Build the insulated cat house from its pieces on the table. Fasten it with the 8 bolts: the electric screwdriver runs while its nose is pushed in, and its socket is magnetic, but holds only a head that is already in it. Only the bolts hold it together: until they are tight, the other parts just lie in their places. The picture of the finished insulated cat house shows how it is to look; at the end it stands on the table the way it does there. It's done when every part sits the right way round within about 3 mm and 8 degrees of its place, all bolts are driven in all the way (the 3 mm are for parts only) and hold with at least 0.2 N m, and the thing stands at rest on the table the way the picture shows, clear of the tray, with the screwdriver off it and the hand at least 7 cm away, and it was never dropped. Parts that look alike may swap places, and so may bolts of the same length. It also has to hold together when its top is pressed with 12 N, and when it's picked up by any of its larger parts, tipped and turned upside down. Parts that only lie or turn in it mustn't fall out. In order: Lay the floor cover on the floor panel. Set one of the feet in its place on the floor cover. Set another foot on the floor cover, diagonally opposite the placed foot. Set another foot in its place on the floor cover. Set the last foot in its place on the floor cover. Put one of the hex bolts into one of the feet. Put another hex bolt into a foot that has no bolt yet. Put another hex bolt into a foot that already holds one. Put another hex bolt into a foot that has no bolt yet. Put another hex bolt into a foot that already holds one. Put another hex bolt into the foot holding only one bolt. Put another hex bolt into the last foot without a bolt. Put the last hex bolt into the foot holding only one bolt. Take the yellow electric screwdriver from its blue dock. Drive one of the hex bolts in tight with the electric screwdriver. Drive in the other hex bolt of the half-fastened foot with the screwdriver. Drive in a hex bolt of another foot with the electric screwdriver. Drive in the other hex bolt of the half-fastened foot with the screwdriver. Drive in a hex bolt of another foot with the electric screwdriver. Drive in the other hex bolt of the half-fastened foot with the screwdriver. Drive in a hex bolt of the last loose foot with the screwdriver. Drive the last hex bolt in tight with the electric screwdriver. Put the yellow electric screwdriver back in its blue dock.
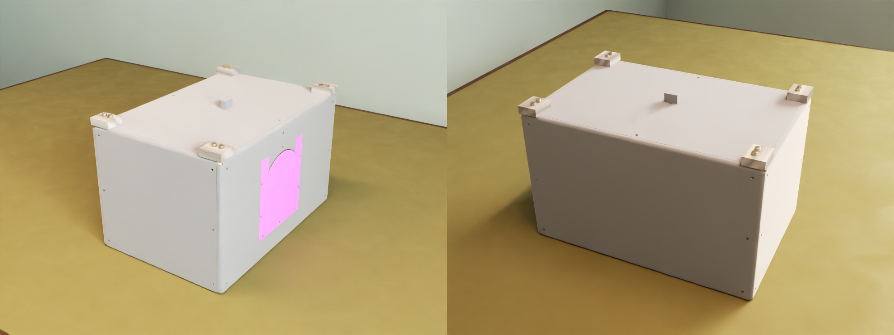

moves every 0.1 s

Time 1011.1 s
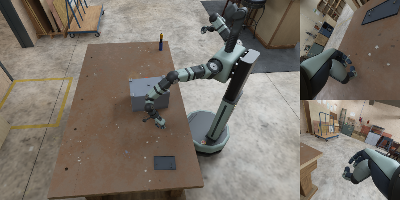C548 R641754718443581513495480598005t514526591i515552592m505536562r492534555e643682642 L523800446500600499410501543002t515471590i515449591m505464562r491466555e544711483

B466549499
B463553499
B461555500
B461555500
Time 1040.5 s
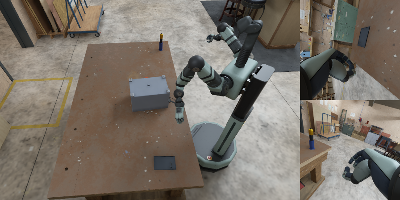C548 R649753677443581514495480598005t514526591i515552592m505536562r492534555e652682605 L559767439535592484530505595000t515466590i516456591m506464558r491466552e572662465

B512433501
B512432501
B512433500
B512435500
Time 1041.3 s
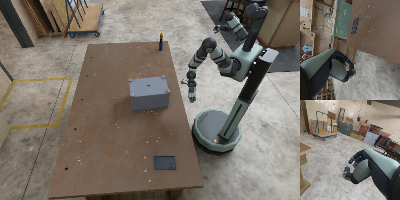C548 R675753721443581513495480598005t514526591i515552592m505536562r492534555e678682650 L585767483535592484530505595000t515466590i516456591m506464558r491466552e599662510

B506469500
B504478500
B502488500
hold
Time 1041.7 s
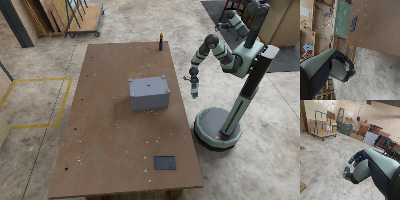C548 R682753732442581513495480598005t514526591i515552592m505536562r492534555e683682659 L592766494535592484530505595000t515466590i516456591m506464558r491466552e604662519

hold
hold
hold
hold
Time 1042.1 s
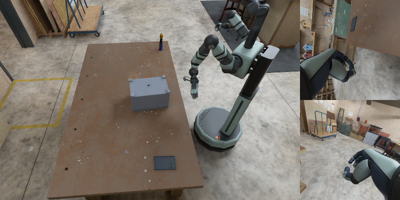C548 R681753731443581514495480598005t514526591i515552592m505536562r492534555e684682659 L591767493535592484530505595000t515466590i516456591m506464558r491466552e604662519

hold
hold
hold
hold
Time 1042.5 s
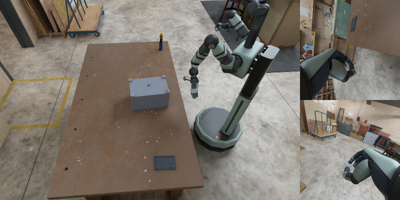C548 R681753731443581514495480598005t514526591i515552592m505536562r492534555e684682659 L592767493535592484530505595000t515466590i516456591m506464558r491466552e604662519

hold
hold
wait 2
L501498502500502500500
L501496505499504499500
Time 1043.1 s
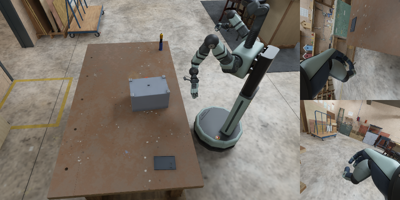C548 R681753731443581514495480598005t514526591i515552592m505536562r492534555e684682659 L592766494535592483532505595000t515466590i516456591m506464558r491466552e604662519

L500494510498508497500
L500492514497511496500
L498489518495514496500
L497488522494516495500
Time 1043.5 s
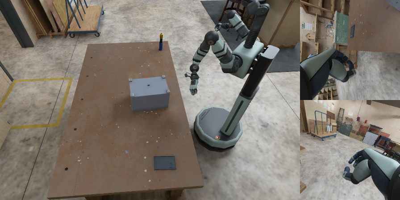C548 R681753731443581514495480598005t514526591i515552592m505536562r492534555e684682659 L591763500536589472548508588000t515466590i516456591m506464558r491466552e605660527

L496487524494517495500
L494486524494517495500
L491487524494517495500
L489488524494517495500
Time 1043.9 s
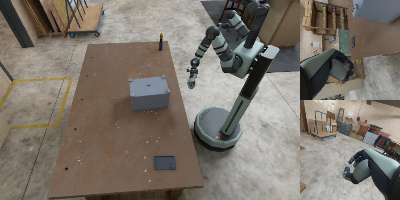C548 R681753731443581514495480598005t514526591i515552592m505536562r492534555e684682659 L587757510534583455569511572000t515466590i516456591m506464558r491466552e609658540

L487488524493517495500
L486489523492516495500
L484490523492516496500
L482490522492516496500e506506524
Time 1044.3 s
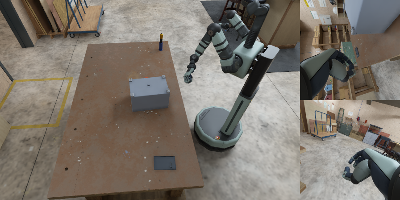C548 R681753731443581514495480598005t514526591i515552592m505536562r492534555e684682659 L581752520526575439584513552000t515466590i516456591m506464558r491466552e614659552

L480491522491516496500
L479492522491516496500
L477492523491517497500
L475491522491516497500
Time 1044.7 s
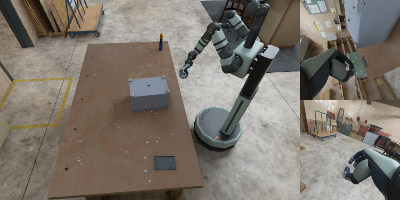C548 R681753731443581514495480598005t514526591i515552592m505536562r492534555e684682659 L571748529514564425595514529000t515466590i516456591m506464558r491466552e617662561

L475493520491516497500
L474494519490516497500
L474496518490516498500
L473497517491515498500
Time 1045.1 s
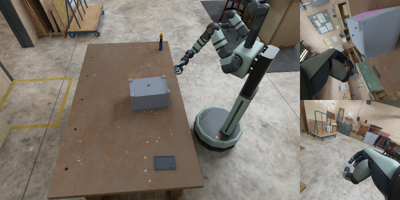C548 R681753731443581514495480598005t514526591i515552592m505536562r492534555e684682659 L559746537498552415599512505000t515466590i516456591m506464558r491466552e618666569

L471498516491515498500
L470500517490515498500
L469502517490514499500
L469503517490515499500
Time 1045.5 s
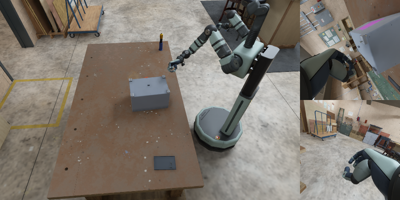C548 R681753731443581514495480598005t514526591i515552592m505536562r492534555e684682659 L546746545481540410598509483000t515466590i516456591m506464558r491466552e617673574

L470506515490515498500
L471509513490515498500
L476513509491514499500
L482516506492512500500
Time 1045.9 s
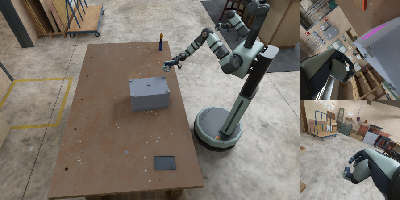C548 R681753731443581514495480598005t514526591i515552592m505536562r492534555e684681659 L534750550464528411593502463000t515466590i516456591m506464558r491466552e613681578

L489517503495508499500e489519503
L494516500497505499500
L498512498
L500508498
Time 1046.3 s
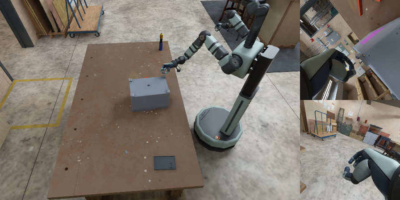C548 R681753731443581514495480598005t514526591i515552592m505536562r492534555e684682659 L531756551458524412590500457000t515466590i516456591m506464558r491466552e610687579

L500504498
L500501498500501500500
hold
hold
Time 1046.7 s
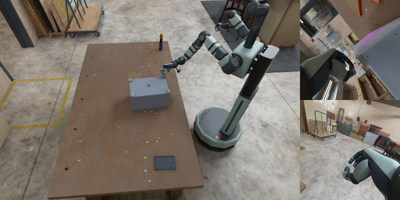C548 R681753731443581514495480598005t514526591i515552592m505536562r492534555e684682659 L531756551458524413590500456000t515466590i516456591m506464558r491466552e610688579

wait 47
L501500499
L502501499499499500500
L503503500498500500500
L502503500498500501500
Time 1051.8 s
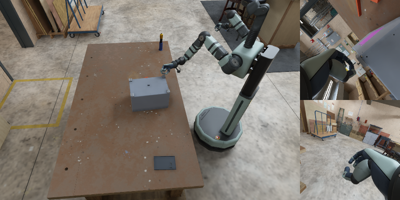C548 R681753731443581514495480598005t514526591i515552592m505536562r492534555e684682659 L532757551458523412590499456000t515466590i516456591m506464558r491466552e610689579

L502503500498500501500
hold
hold
hold
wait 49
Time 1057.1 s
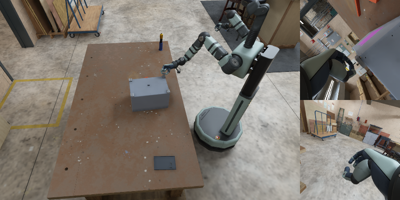C548 R681753731443581514495480598005t514526591i515552592m505536562r492534555e684682659 L532758551458521412590499456000t515466590i516456591m506464558r491466552e610690580

L500500499503500503500
L500500499505500506500
L501500499504500505500
hold
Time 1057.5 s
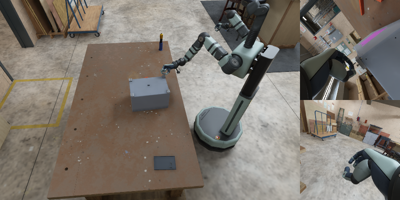C548 R681753731443581514495480598005t514526591i515552592m505536562r492534555e684682659 L532758552456523413590506457000t515466590i516456591m506464558r491466552e610692581

hold
hold
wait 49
L500500498499500501500
L500500499497500502500
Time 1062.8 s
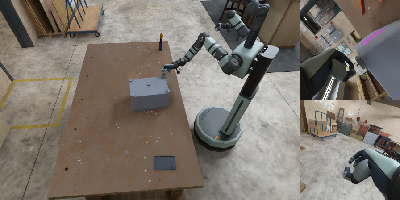C548 R681753731443581514495480598005t514526591i515552592m505536562r492534555e684682659 L532758551456521413590507457000t515466590i516456591m506464558r491466552e610692581

L500500499496500502500
L500500499
L500500499500500500500
hold
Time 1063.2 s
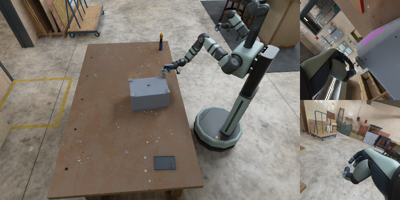C548 R681753731443581514495480598005t514526591i515552592m505536562r492534555e684682659 L532758552456518412590506456000t515466590i516456591m506464558r491466552e610694582

hold
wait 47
L501500498499500499500
L501500498497500495500
L500499498497500493500
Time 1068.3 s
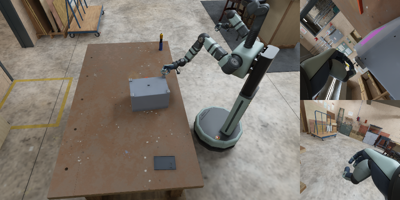C548 R681753731443581514495480598005t514526591i515552592m505536562r492534555e684682659 L532758552457518412590503456000t515466590i516456591m506464558r491466552e610693582

hold
hold
hold
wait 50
L501499499504500501500
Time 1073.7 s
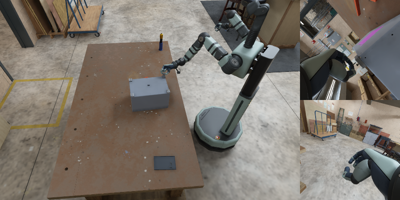C548 R681753731443581514495480598005t514526591i515552592m505536562r492534555e684682659 L532758551457519412590499456000t515466590i516456591m506464558r491466552e610692581

L501499498507500501500
L500499498506500501500
L500500498503500500500
hold
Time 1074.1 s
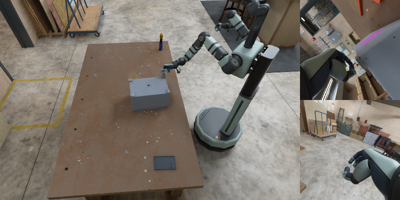C548 R681753731443581514495480598005t514526591i515552592m505536562r492534555e684682659 L532758551457524413590503456000t515466590i516456591m506464558r491466552e610690580

hold
hold
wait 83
L500499499502500499500
L500499498505500498500
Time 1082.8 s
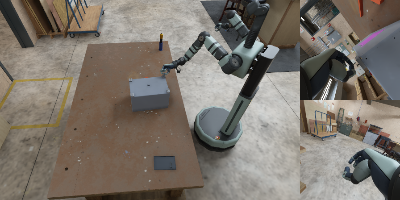C548 R681753731443581514495480598005t514526591i515552592m505536562r492534555e684682659 L532758551457526413590503457000t515466590i516456591m506464558r491466552e610689580

L501499498505500498500
hold
hold
hold
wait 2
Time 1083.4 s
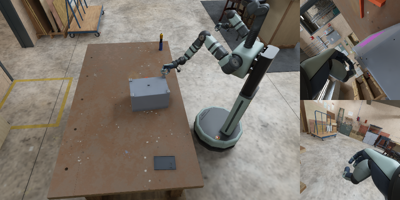C548 R681753731443581514495480598005t514526591i515552592m505536562r492534555e684682659 L532758551458530414590503457000t515466590i516456591m506464558r491466552e609687578

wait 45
R500500499 L500501499
R500503499 L500504499
R501506498e499509500 L500507498
R501505498 L500506499
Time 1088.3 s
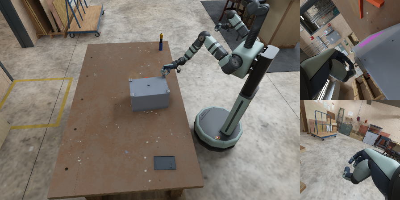C548 R681755731443581514495480598005t514526591i515552592m505536562r492534555e684683659 L532759551458530414590503457000t515466590i516456591m506464558r491466552e609688578

hold
R500498499 L501498499
Li500501500
hold
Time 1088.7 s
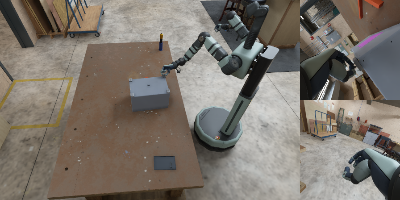C548 R681755731443581514495480598005t514526591i515552592m505536562r492534555e684684659 L532760551458530414590503457000t515466590i516456591m506464558r491466552e609689578

hold
Lt500498499
hold
hold
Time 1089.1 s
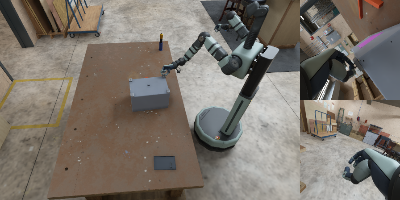C548 R681755731443581514495480598005t514526591i515552592m505536562r492534555e684684659 L532760551458530414590503457000t514466590i516457591m506464558r491466552e609689578

hold
hold
hold
hold
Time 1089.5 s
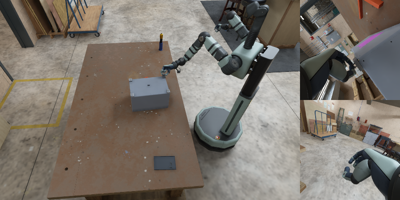C548 R681755731443581514495480598005t514526591i515552592m505536562r492534555e684684659 L532760551458530414590503457000t514466590i516456591m506464558r491466552e609689578

hold
hold
hold
hold
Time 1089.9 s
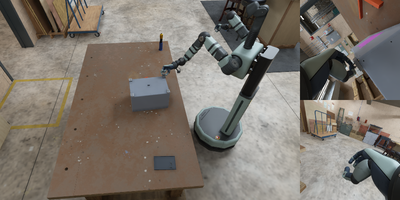C548 R681755731443581514495480598005t514526591i515552592m505536562r492534555e684684659 L532760551458530414590503457000t514466590i516456591m506464558r491466552e609689578

hold
hold
hold
hold
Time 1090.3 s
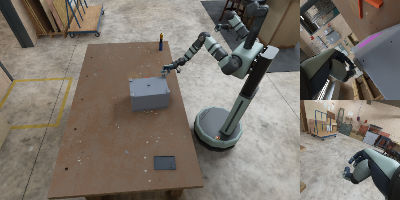C548 R681755731443581514495480598005t514526591i515552592m505536562r492534555e684684659 L532760551458530414590503457000t514466590i516456591m506464558r491466552e609689578

hold
hold
hold
hold
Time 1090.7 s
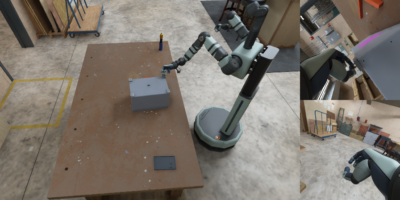C548 R681755731443581514495480598005t514526591i515552592m505536562r492534555e684684659 L532760551458530414590503457000t514466590i516456591m506464558r491466552e609689578

hold
hold
hold
Li500501499
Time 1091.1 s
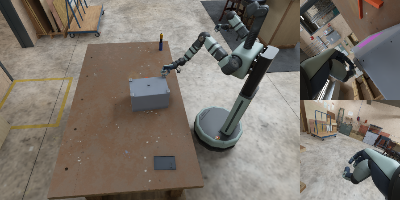C548 R681755731443581514495480598005t514526591i515552592m505536562r492534555e684684659 L532760551458530414590503457000t514466590i516456591m506464558r491466552e609689578

hold
hold
hold
hold
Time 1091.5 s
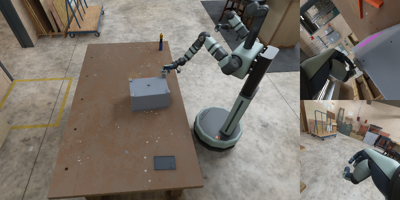C548 R681755731443581514495480598005t514526591i515552592m505536562r492534555e684684659 L532760551458530414590503457000t515466590i516457591m506464558r491466552e609689578

R501500498 L500501498
R501501498 L500502498
R500501499
hold
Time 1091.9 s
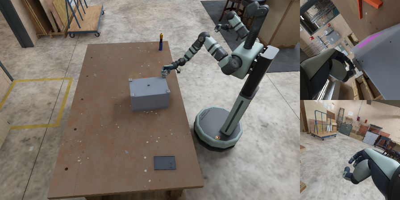C548 R681756731443581514495480598005t514526591i515552592m505536562r492534555e684684659 L532761551458530414590503457000t514466590i516457591m506464558r491466552e609689578

hold
hold
Li500501500
hold
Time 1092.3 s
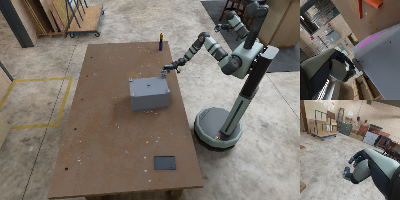C548 R681756731443581514495480598005t514526591i515552592m505536562r492534555e684684659 L532761551458530414590503457000t514466590i516457591m506464558r491466552e609689578

hold
hold
Lt500499500
Lt500501500i500499500
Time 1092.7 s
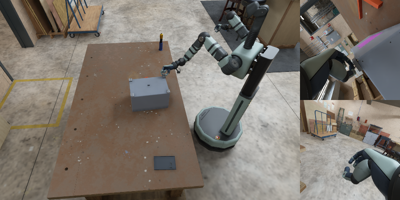C548 R681756731443581514495480598005t514526591i515552592m505536562r492534555e684684659 L532761551458530414590503457000t514466590i516457591m506464558r491466552e609689578

hold
hold
Lt500502500i500497500
Lt500505500i499494500m500500502r500500502
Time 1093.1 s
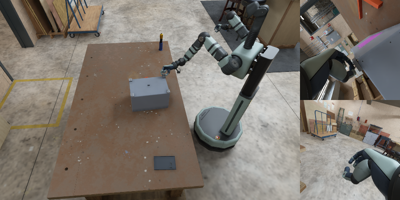C548 R681756731443581514495480598005t514526591i515552592m505536562r492534555e684684659 L532761551458530414590503457000t514467591i516455591m506464558r491466552e609689578

Lt500506500i499493500m500500503
Lr500500502
Li499497501m500500502r500500502
hold
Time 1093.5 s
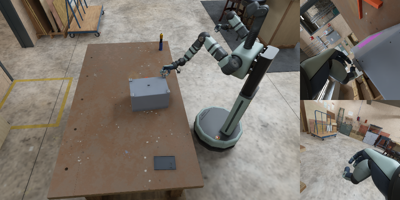C548 R681756731443581514495480598005t514526591i515552592m505536562r492534555e684684659 L532761551458530414590503457004t514473591i515449591m506464561r491466554e609689578

hold
hold
hold
hold
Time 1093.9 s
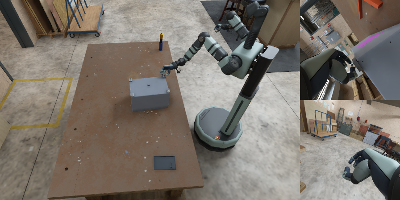C548 R681756731443581514495480598005t514526591i515552592m505536562r492534555e684684659 L532761551458530414590503457005t514473591i515448592m506464562r491466556e609689578

L501500500
L502499502
L504498505
L505495506
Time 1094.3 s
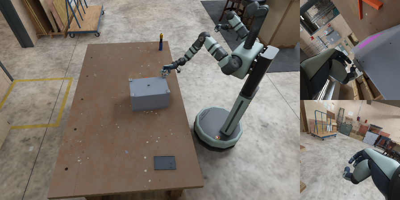C548 R681756731443581514495480598005t514526591i515552592m505536562r492534555e684684659 L533760552458530414590503457005t514473591i515448592m506464562r491466556e610689579

L505492507
L505489508
L504491506
L503495502
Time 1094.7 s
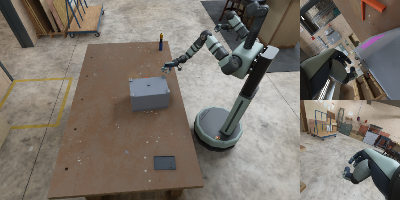C548 R681756731443581514495480598005t514526591i515552592m505536562r492534555e684684659 L534757556458530414590503457005t514473591i515448592m506464562r491466556e613687580

L501499499
hold
hold
hold
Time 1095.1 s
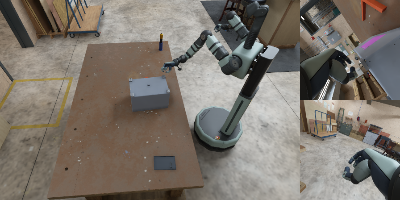C548 R681756731443581514495480598005t514526591i515552592m505536562r492534555e684684659 L535756556458530414590503457005t514473591i515448592m506464562r491466556e613686580

hold
hold
hold
hold
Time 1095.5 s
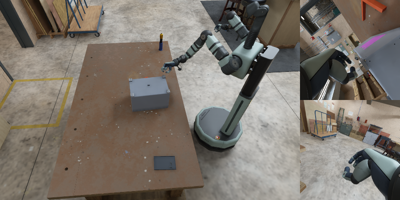C548 R681756731443581514495480598005t514526591i515552592m505536562r492534555e684684659 L535756556458530414590503457005t514473591i515448592m506464562r491466556e613686580

hold
hold
hold
hold
